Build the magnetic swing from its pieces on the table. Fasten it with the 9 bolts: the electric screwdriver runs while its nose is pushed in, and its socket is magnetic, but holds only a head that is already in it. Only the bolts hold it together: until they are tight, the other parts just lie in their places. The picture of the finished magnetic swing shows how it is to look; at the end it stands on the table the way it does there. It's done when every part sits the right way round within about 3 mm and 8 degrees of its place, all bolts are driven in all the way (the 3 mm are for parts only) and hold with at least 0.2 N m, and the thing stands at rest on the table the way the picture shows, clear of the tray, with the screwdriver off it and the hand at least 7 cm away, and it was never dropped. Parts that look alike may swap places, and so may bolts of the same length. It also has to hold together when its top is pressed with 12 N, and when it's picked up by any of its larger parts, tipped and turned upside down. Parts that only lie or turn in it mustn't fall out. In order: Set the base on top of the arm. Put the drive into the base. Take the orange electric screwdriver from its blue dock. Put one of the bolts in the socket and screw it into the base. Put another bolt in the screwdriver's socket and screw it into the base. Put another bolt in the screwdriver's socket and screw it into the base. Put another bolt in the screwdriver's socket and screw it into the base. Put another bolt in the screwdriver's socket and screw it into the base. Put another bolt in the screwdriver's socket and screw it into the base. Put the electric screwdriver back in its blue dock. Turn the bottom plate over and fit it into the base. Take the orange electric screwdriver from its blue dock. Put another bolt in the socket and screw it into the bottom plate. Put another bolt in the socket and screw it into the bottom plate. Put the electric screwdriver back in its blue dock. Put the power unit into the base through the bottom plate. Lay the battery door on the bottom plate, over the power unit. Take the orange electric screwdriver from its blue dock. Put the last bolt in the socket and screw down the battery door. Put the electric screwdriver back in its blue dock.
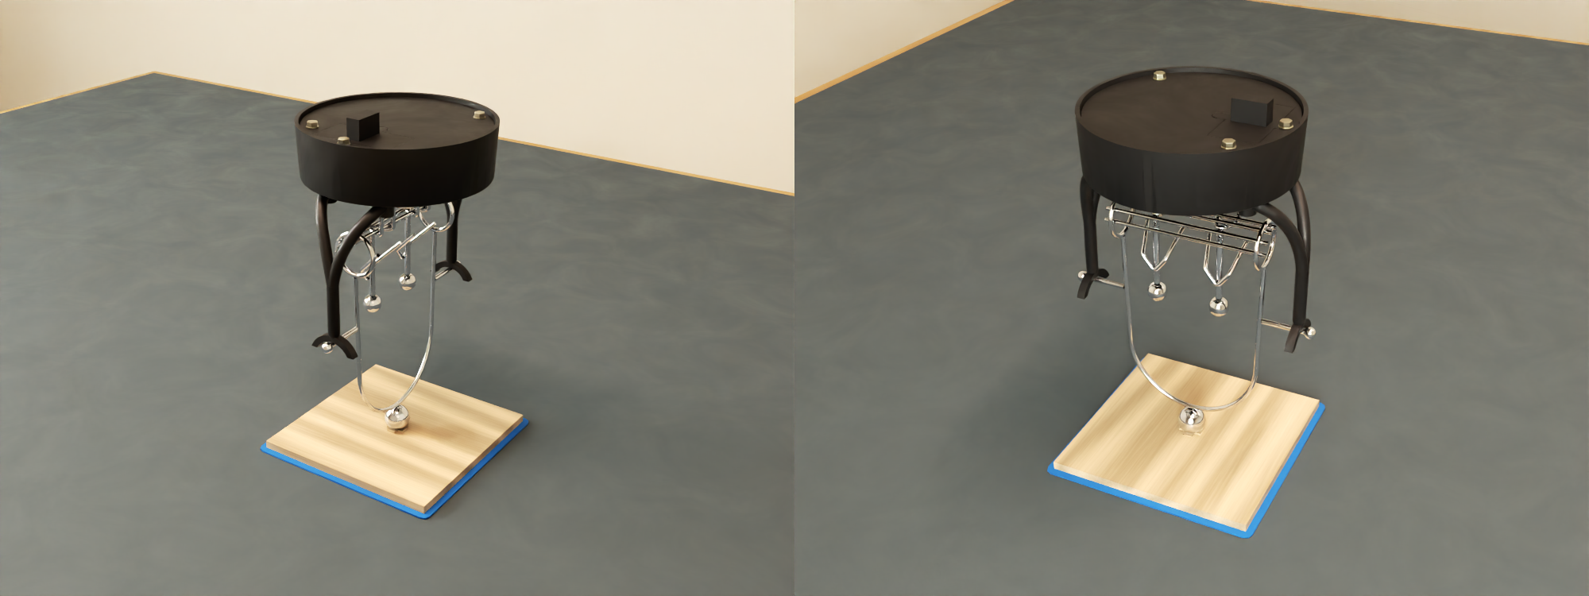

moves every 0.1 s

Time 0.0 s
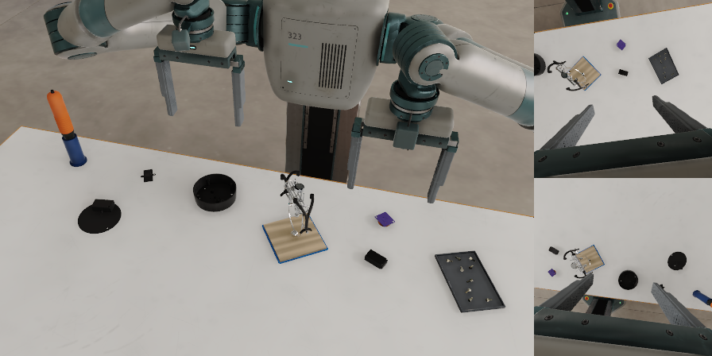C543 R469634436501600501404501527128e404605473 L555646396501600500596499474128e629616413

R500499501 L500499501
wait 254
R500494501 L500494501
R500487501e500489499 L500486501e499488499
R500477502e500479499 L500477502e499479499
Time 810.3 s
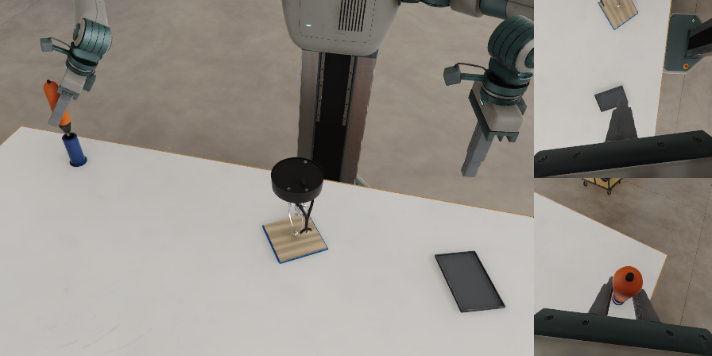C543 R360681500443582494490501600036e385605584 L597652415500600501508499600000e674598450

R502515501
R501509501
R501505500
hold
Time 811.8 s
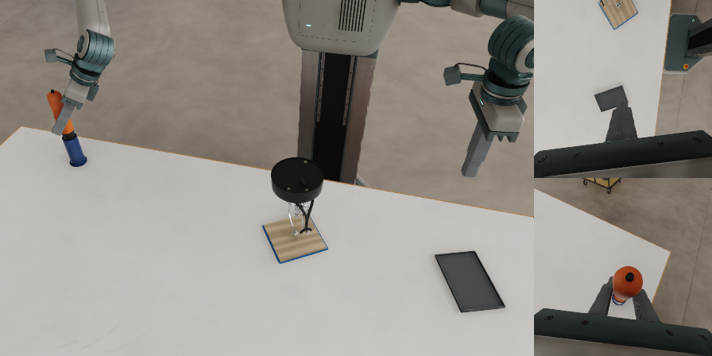C543 R359686499443582494490501600036e384605583 L597652415500600501508499600000e674598450

R502499501500501500514
R501500501
hold
hold
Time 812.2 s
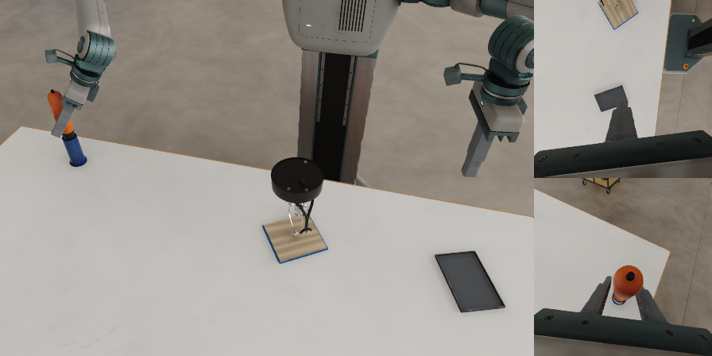C543 R360687499443582494491501600050e384605582 L597652415500600501508499600000e674598450

R501499501500500500504
R503495501
R507490502500500500511
R513481502
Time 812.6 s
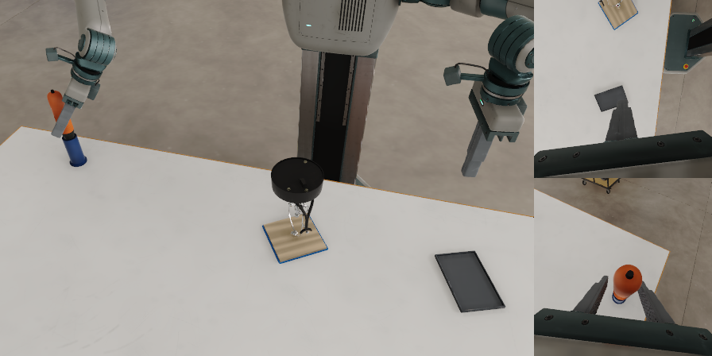C543 R361685500443582494491501600065e384605583 L597652415500600501508499600000e674598450

R520471503500500500506
R523467503
R522469503500500500503
R516476503
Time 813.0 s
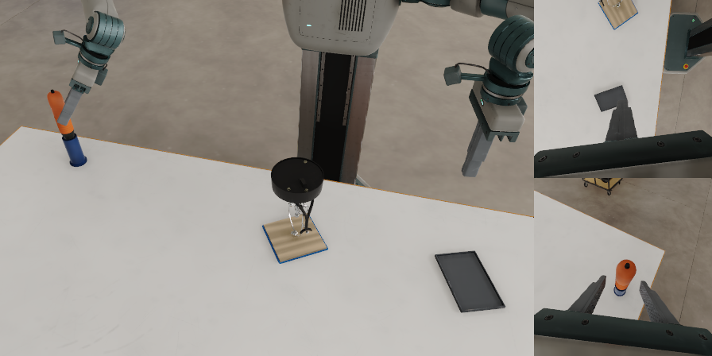C543 R368674500443582494491501600074e385604584 L597652415500600501508499600000e674598450

R512483502
R507488501
R505492501
R504495501
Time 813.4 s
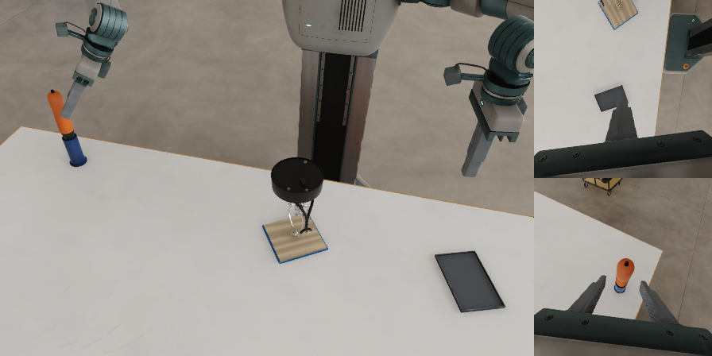C543 R371671501443582494491501600074e385604584 L597652415500600501508499600000e674598449

R503497501500500500504
hold
R501498501500500500497
hold
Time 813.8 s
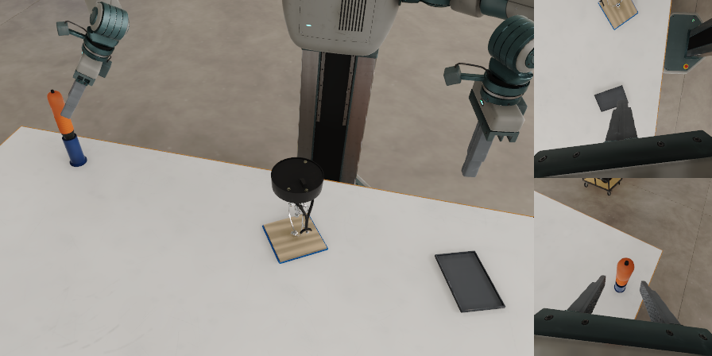C543 R371670501443582494491501600075e385604584 L597652415500600501508499600000e674598449

hold
hold
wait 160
L501499501500500500540
L501499501500500500540
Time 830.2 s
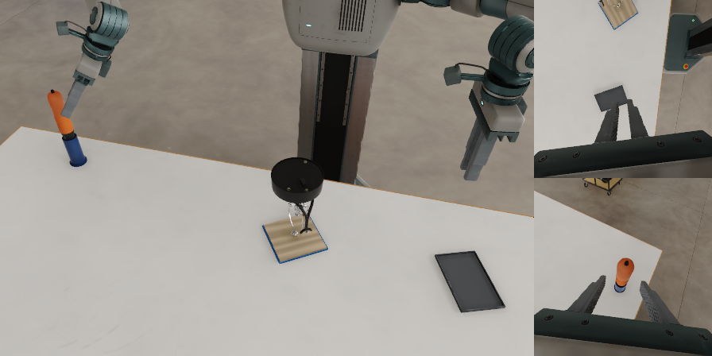C543 R371670501443582494491501600075e385604584 L597652415500600501508499600034e674598450

L501499501500500500540
L501500501500500500520
hold
hold
